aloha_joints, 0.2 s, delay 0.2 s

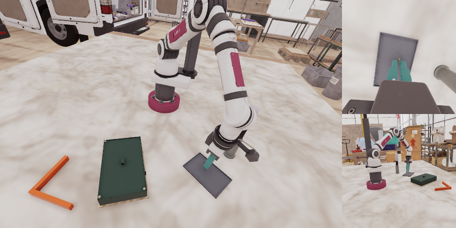R joints -36 49 88 -14 59 138, 346 253 800, -11 -6 -99, -87 48 7, 6. Camera 697 155 1258, -78 -12 -62, -23 97 10
[-0.622, 0.852, 1.538, -0.250, 1.022, 2.405, 0.08]

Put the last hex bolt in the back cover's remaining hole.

[-0.369, 0.844, 1.520, -0.166, 1.308, 1.831, 0.00]
